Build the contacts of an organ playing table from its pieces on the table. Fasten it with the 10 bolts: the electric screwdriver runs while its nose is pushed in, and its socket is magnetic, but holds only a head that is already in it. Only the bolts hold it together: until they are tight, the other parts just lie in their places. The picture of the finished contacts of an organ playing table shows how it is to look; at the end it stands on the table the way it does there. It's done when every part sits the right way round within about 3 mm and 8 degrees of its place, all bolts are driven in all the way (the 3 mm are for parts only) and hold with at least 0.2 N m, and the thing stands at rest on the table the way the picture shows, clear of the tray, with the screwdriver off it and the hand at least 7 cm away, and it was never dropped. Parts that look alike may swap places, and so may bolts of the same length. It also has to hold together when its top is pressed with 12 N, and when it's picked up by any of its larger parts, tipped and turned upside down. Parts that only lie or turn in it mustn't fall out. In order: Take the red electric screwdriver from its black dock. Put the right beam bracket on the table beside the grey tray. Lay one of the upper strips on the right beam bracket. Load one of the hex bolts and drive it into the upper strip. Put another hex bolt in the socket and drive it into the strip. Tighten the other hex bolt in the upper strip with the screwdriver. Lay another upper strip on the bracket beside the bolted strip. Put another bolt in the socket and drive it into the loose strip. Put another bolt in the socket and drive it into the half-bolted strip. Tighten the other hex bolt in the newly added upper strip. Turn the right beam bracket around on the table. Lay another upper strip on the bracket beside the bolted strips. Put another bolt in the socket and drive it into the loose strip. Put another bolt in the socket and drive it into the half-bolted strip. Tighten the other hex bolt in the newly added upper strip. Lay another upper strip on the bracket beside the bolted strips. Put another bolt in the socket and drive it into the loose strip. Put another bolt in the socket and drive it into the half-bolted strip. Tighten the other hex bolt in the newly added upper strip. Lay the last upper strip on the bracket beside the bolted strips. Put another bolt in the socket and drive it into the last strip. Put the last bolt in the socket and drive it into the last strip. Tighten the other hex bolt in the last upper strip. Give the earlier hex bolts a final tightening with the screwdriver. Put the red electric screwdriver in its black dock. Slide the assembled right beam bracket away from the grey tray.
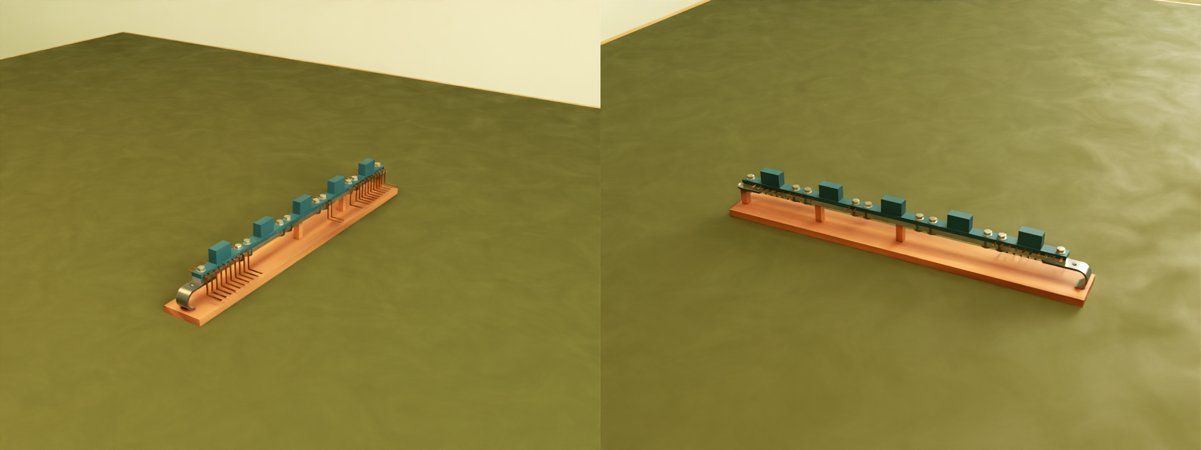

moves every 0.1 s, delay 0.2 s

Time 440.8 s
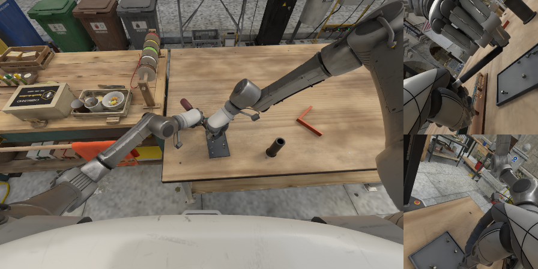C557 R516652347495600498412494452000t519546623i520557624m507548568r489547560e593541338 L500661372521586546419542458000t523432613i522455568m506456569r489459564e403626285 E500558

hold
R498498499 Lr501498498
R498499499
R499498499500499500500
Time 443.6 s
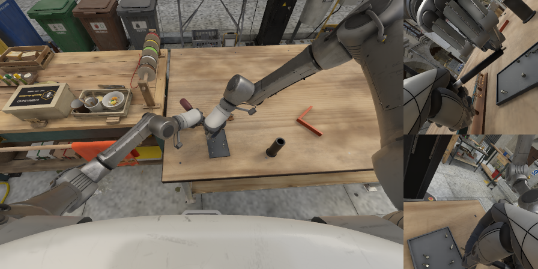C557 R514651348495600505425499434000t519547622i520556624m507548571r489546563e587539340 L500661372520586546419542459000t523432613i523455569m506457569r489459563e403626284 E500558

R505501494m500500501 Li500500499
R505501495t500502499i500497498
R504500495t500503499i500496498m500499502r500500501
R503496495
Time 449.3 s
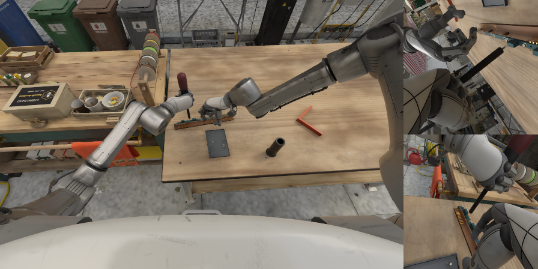C557 R510650368491599487417500556021t515525622i517576624m506547580r489544572e599544335 L479630392486514598401493487000t523432613i522455568m506457569r489459563e402628280 E500558

R496509519499533503500e500533496 L499508499
R496511517499531503500 L501503499
R496513514500527503500 L501501499
R497512509501520502500 Le505503499
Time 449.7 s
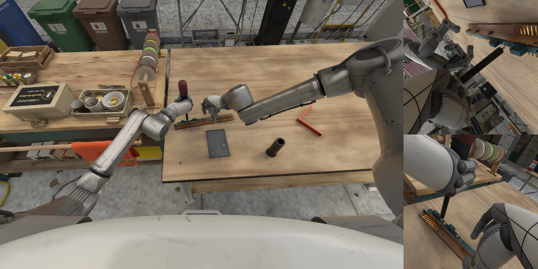C557 R508654377481598490452500588021t515525622i517576624m506547580r489544572e601557334 L478635393486507599401490487000t523432613i522455568m506457569r489459563e405631275 E500558

R498510505501512502500
R499507502501506501500 Lm500497498
R500506500 L500499498499500499500r500498499
R500507499
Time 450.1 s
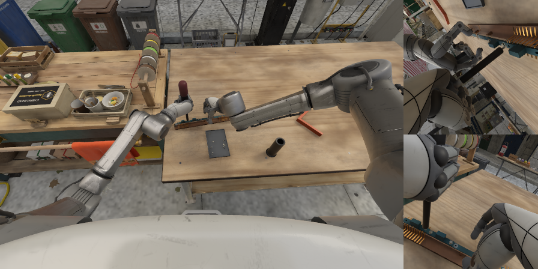C557 R506659381476597495476499597021t515525622i517576624m506547580r489544572e599568332 L478635393486507599401490487000t523432613i522455568m506457569r489459563e406632274 E500558

R500507498
R500506498
R500504499
Li501500500
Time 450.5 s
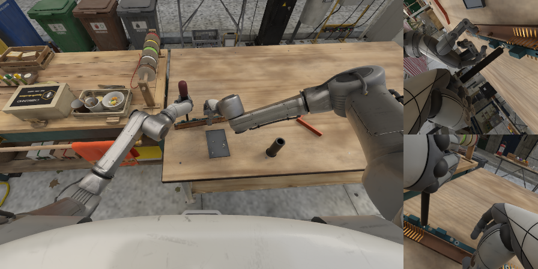C557 R506663381476597496477499597021t515525622i517576624m506547580r489544572e598572331 L478635393486508599401491487000t523432613i522455568m506457569r489459563e406632274 E500558

R500500499 L500498499
hold
hold
Li499501500
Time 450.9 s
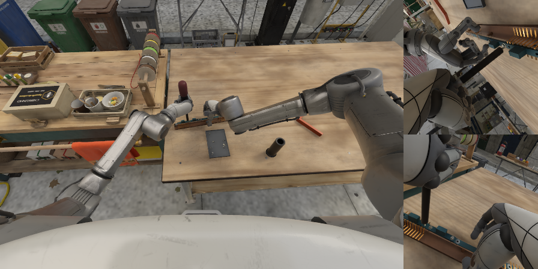C557 R506664381476597496477499597021t515525622i517576624m506547580r489544572e598573331 L478635393486508599401491487000t523432613i523455569m506457569r490459563e406632274 E500558

hold
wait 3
Li500500499
hold
hold
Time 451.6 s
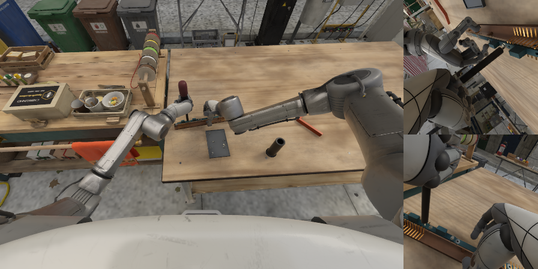C557 R506664381476597496477499597021t515525622i517576624m506547580r489544572e598573331 L478635393486508599401491487000t523432613i522455569m506457569r490459563e406632274 E500558

hold
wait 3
Li499501499
Lr499499498
Lm499496499
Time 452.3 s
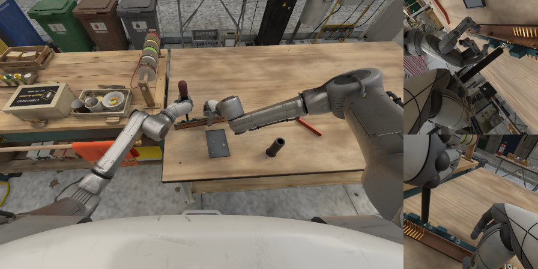C557 R506664381476597496477499597021t515525622i517576624m506547580r489544572e598573331 L478635393486508599401491487000t523432613i522455568m506457569r490459563e406632274 E500558

hold
hold
Lm500497498
hold
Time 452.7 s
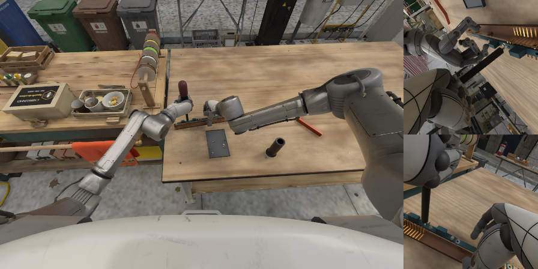C557 R506664381476597496477499597021t515525622i517576624m506547580r489544572e598573331 L478635393486508599401491487000t523432613i522455568m505456569r489460563e406632274 E500558

Li500500499r500498499
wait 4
Lm501497498r501499498
hold
Li501500499
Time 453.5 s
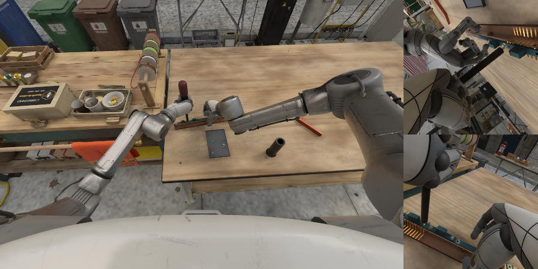C557 R506664381476597496477499597021t515525622i517576624m506547580r489544572e598573331 L478635393486508599401491487000t523432613i522455568m505456569r489459563e406632274 E500558

hold
hold
Lr499498499
hold
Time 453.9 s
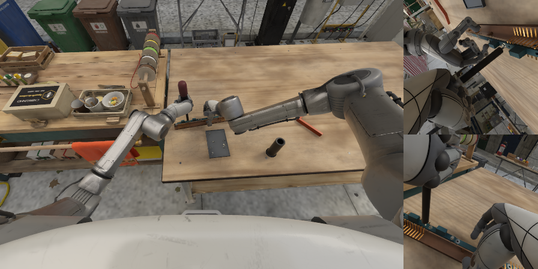C557 R506664381476597496477499597021t515525622i517576624m506547580r489544572e598573331 L478635393486508599401491487000t523432613i523455568m506457569r490460563e406632274 E500558

Li499501500
Lm499497498
hold
hold
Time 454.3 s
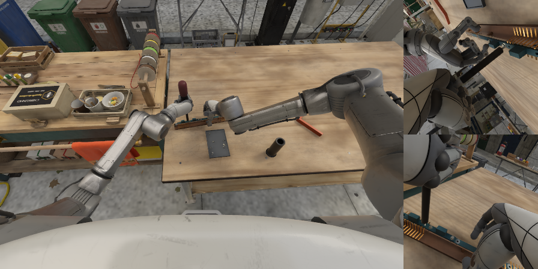C557 R506664381476597496477499597021t515525622i517576624m506547580r489544572e598573331 L478635393486508599401491487000t523432613i523455568m506457569r489459563e406632274 E500558

Lr500498499
Li500500499
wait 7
Lm501497498
hold
hold
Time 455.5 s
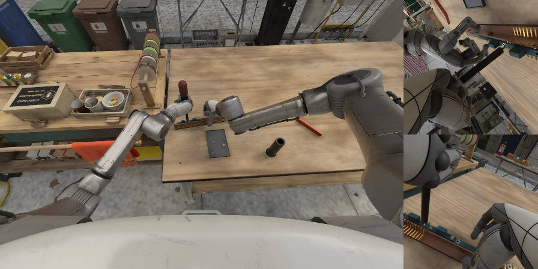C557 R506664381476597496477499597021t515525622i517576624m506547580r489544572e598573331 L478635393486508599401491487000t523432613i522455568m506457569r489459563e406632274 E500558

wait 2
Lr500499498
hold
Lm499497498
hold
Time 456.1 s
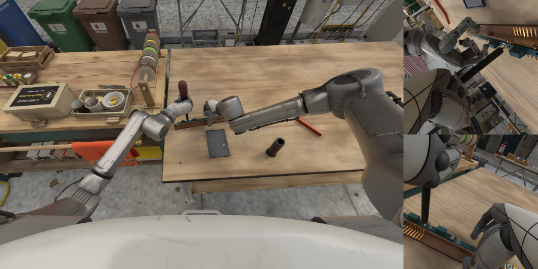C557 R506664381476597496477499597021t515525622i517576624m506547580r489544572e598573331 L478635393486508599401491487000t523432613i522455568m506457569r489459563e406632274 E500558

hold
hold
hold
Lr499498499
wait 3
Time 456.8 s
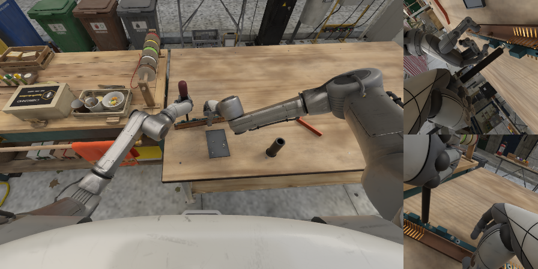C557 R506664381476597496477499597021t515525622i517576624m506547580r489544572e598573331 L478635393486508599401491487000t523432613i522455568m506457569r489459563e406632274 E500558

Li499501499
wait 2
Lm501497497r500499499
Li500500499
hold
Lm500497498
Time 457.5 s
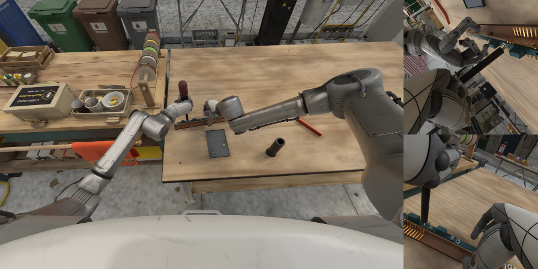C557 R506664381476597496477499597021t515525622i517576624m506547580r489544572e598573331 L478635393486508599401491487000t523432613i522455568m506457569r489459563e406632274 E500558

hold
hold
hold
Lr501498499
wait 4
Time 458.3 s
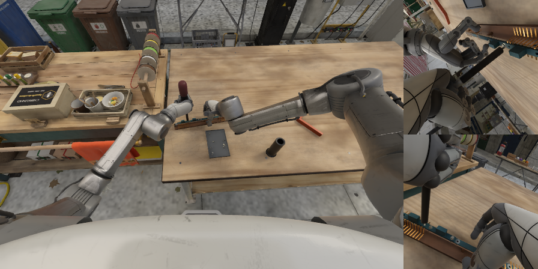C557 R506664381476597496477499597021t515525622i517576624m506547580r489544572e598573331 L478635393486508599401491487000t523432613i522455568m506457569r490459563e406632274 E500558

L500499499500500500500r499499499
L500499499501500500500
L500499499m499497498
L499499500e504502500
L499500500
Li501500500
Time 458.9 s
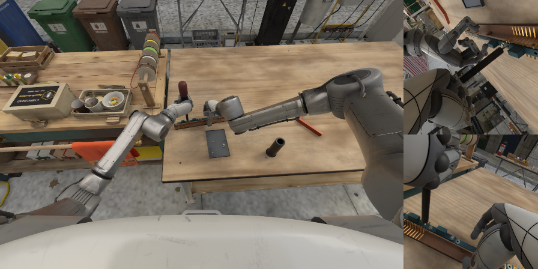C557 R506664381476597496477499597021t515525622i517576624m506547580r489544572e598573331 L478635393486507599401490487000t523432613i522455568m506457569r489459563e406632274 E500558

L500499499500500500500m500497498e505502499
L500499499
L500500499
Le505503500
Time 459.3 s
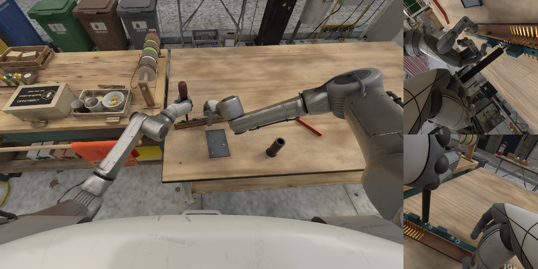C557 R506664381476597496477499597021t515525622i517576624m506547580r489544572e598573331 L478636393486506599401490487000t523432613i523455569m505457569r489459563e408633273 E500558

Re497497503 L500500499i499500499
Lr500498498
Lm501497498
hold
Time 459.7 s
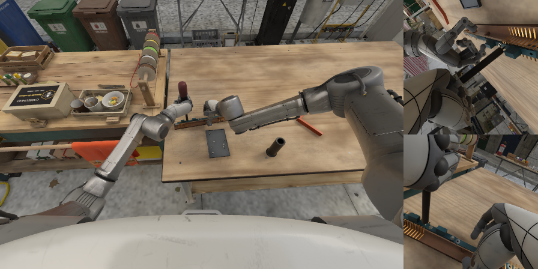C557 R506663381476597496477499597021t515525622i517576624m506547580r489544572e598572331 L478636394486506599401490487000t523432613i523455568m506457569r489459563e409634272 E500558

hold
hold
hold
hold
hold
Lm499497498
hold
hold
Lr500499499
hold
hold
Li500501499
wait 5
Lm501497498
hold
hold
hold
hold
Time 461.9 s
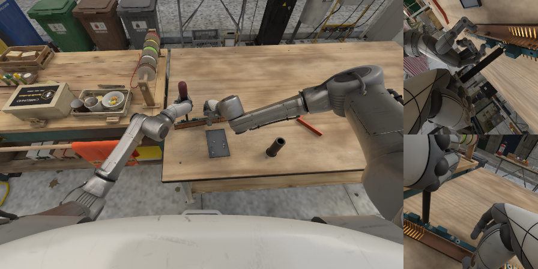C557 R506663381476597496477499597021t515525622i517576624m506547580r489544572e598572332 L478636394486506599401490487000t523432613i522455568m506457569r489460563e410634272 E500558

Lr499498499
hold
Lm499497498
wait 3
Lr500498499
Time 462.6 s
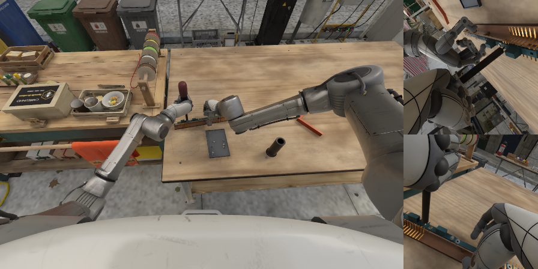C557 R506663381476597496477499597021t515525622i517576624m506547580r489544572e598572332 L478636394486506599401490487000t523432613i522455568m506457569r489459563e410634272 E500558

Li499500500
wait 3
Li500500499r501499498
hold
Lm501497498
hold
Li500500499
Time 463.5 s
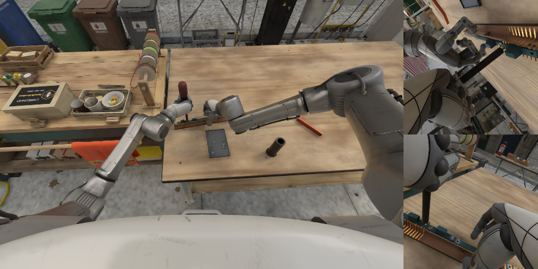C557 R506663381476597496477499597021t515525622i517576624m506547580r489544572e598572332 L478636394486506599401490487000t523432613i522455568m506457569r490459563e410634272 E500558

hold
Lr499499499
L500499498
L500500498e506501499
